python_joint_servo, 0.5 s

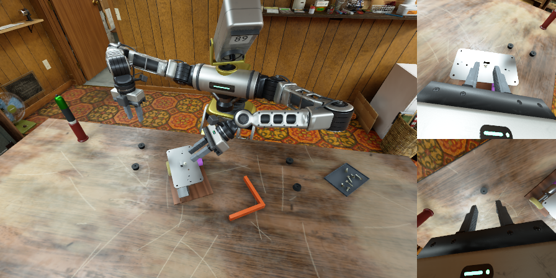R joints 134 61 -112 109 -65 99 47, 380 -280 172, 0 0 -100, 0 100 0, 41. L joints 104 45 -98 123 -116 37 38, 462 7 140, 52 -66 -54, -82 -57 -8, 30. Torso joints 226. Base. Camera 871 215 635, -69 -25 -68, -34 94 -1
right.servo_j([2.333, 1.059, -1.950, 1.906, -1.137, 1.734, 0.812])
right.gripper.move(0.041)
left.servo_j([1.812, 0.793, -1.716, 2.139, -2.027, 0.640, 0.656])
left.gripper.move(0.030)
torso.move(0.226)
base.move(0.000, 0.000, 0.000)

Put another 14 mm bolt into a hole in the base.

right.servo_j([2.330, 1.060, -1.952, 1.910, -1.140, 1.729, 0.814])
left.servo_j([1.856, 0.884, -1.740, 2.212, -1.994, 0.711, 0.672])
left.gripper.move(0.036)
torso.move(0.228)
